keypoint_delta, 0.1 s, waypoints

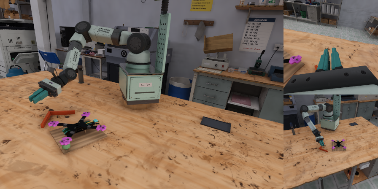R -474 333 698, -35 28 -89, -92 -29 27, 11. Camera 1220, 3 37 93, 100 -7 0

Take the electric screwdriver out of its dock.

R463480533458516522464505527
